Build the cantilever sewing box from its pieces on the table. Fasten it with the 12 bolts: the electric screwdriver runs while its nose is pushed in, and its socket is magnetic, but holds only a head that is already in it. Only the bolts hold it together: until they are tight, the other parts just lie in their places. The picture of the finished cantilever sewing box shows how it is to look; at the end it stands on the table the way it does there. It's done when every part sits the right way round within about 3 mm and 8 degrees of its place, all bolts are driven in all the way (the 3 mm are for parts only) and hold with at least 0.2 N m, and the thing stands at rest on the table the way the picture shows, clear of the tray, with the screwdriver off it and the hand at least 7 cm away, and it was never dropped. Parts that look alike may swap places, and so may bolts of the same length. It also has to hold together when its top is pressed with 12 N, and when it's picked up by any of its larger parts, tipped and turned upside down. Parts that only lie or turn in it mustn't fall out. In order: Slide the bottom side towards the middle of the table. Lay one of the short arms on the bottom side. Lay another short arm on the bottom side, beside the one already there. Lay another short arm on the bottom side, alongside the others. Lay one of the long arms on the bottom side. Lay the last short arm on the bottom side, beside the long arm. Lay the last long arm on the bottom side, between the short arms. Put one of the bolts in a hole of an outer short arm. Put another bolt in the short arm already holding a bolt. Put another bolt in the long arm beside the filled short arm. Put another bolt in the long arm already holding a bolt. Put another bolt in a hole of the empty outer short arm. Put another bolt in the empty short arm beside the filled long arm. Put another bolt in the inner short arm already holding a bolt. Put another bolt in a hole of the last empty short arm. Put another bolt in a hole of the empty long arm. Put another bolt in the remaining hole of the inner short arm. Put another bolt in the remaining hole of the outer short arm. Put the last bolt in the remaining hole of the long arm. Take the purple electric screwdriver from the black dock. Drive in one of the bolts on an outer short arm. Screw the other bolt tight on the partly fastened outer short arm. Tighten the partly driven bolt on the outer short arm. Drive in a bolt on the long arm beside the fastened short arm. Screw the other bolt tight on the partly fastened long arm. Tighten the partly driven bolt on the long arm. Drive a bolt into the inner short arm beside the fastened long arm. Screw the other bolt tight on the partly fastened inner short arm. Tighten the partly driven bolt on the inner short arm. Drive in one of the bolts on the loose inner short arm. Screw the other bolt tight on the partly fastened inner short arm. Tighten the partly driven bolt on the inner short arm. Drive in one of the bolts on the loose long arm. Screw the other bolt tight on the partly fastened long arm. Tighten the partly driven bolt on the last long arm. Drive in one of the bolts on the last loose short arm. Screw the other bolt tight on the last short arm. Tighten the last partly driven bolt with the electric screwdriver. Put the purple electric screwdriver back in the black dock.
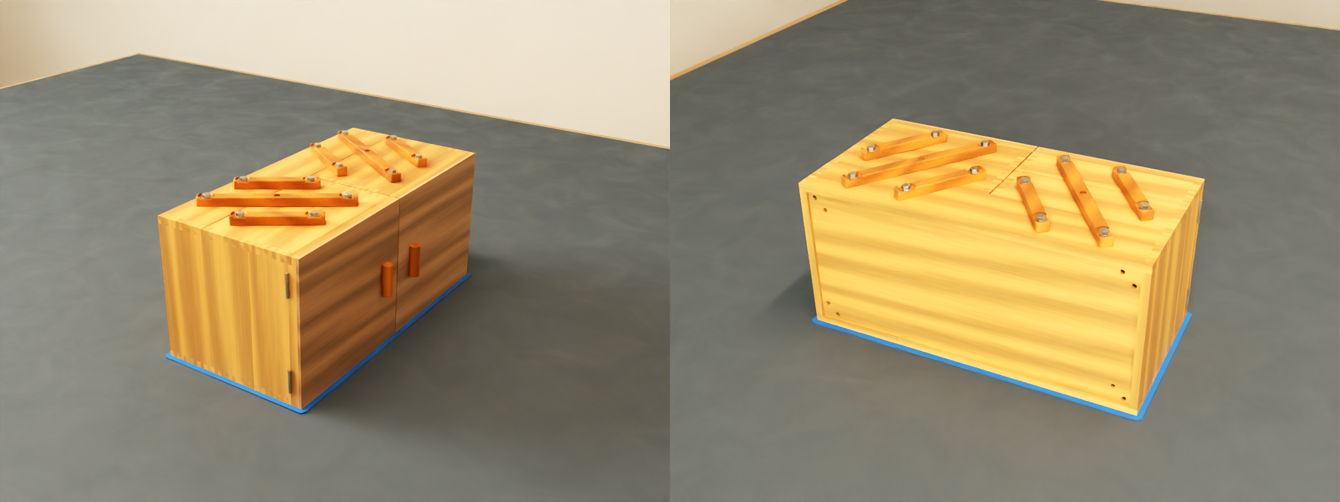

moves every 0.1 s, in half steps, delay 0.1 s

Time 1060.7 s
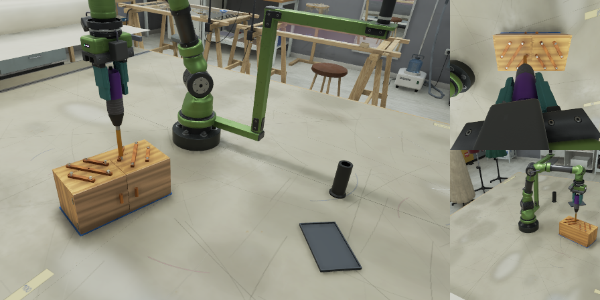C531 R445575434503600499441501420037e468519508

R502498502
R500496500
R496492498
R494490494
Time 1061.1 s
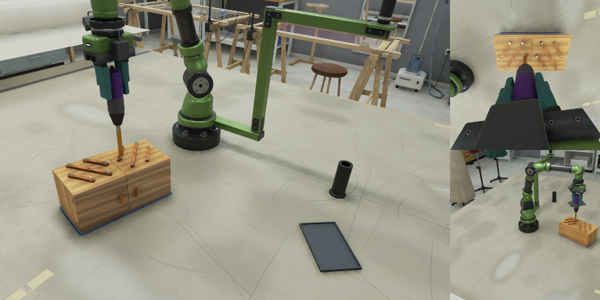C531 R446575434502600498441500419037e469518509

R496490494
R502490494
R508490494
R512492495
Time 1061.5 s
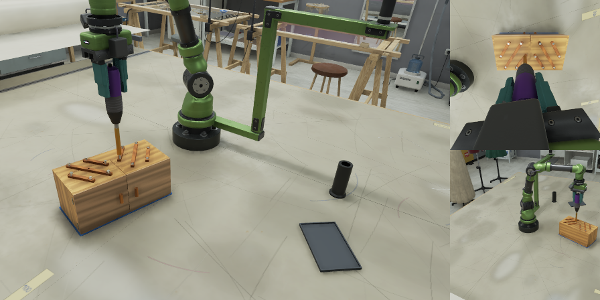C531 R445574433502600498441499419037e468519508

R510496497
R504498498
hold
hold
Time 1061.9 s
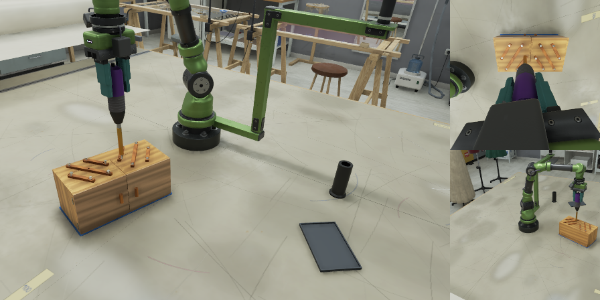C531 R447573433501600498441499419037e469519508

hold
hold
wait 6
R496498504
R488496509
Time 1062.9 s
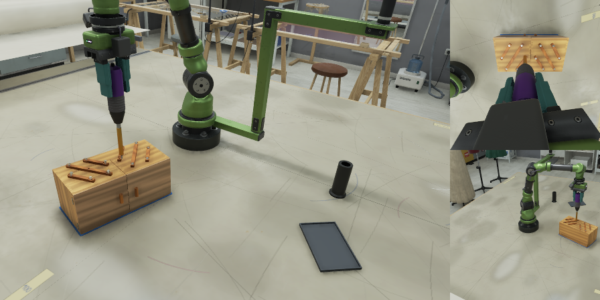C531 R447573433501600498441499419037e469519508

R486498509
R492500504
R498502500
R500502500
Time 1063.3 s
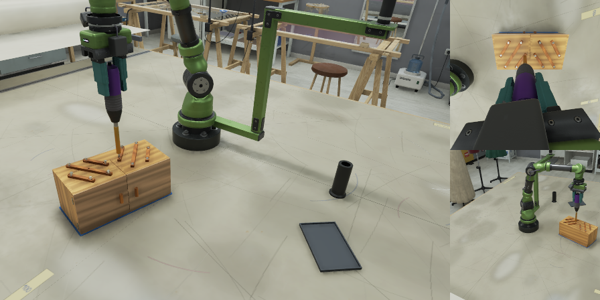C531 R444573434501600498441499419037e469518508

hold
R500500500
R500500500
R502502500
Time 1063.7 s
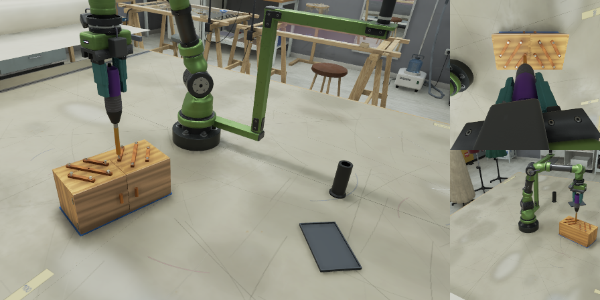C531 R444574434501600498441499419037e469519508

hold
R500500500
hold
R500498500
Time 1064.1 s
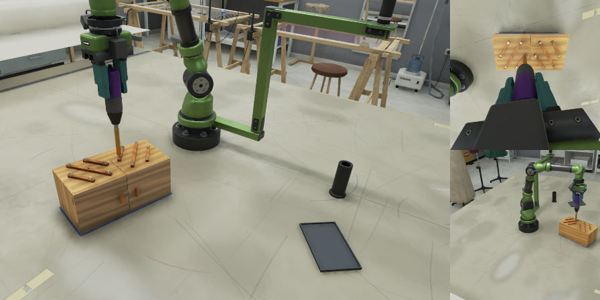C531 R445575434501600498441499419037e469518508

R502496500
hold
R502498502
R500498502
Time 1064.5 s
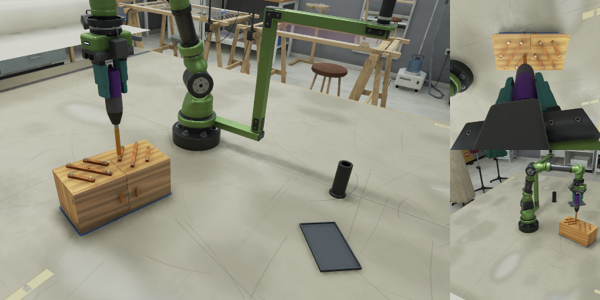C531 R445574434501600498441499419037e469518508

R496498500
hold
hold
hold
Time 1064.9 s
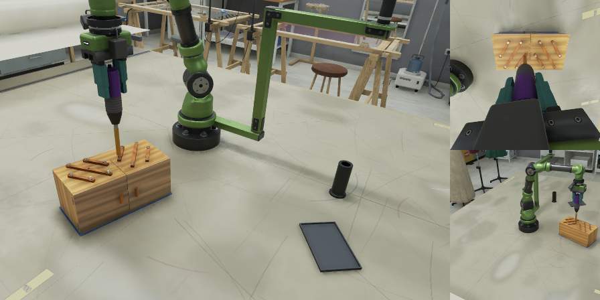C531 R444575434502600498441499419037e469518509

R502500500
hold
hold
hold
